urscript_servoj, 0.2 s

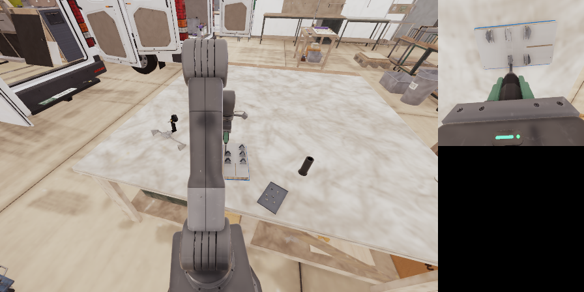R joints 8 44 77 0 59 -88, 589 -139 158, -1 0 -100, -98 17 1, 33. Torso joints 449. Base. Camera -86 -11 736, 73 -10 -68, -13 -99 0
servoj([0.1383, 0.7695, 1.3497, 0.0059, 1.0297, -1.5345])
rq_move(179)
set_torso([0.449])
set_base([0.000, 0.000, 0.0000])

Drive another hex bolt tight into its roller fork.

servoj([0.1367, 0.7698, 1.3544, 0.0009, 1.0189, -1.5302])
rq_move(202)
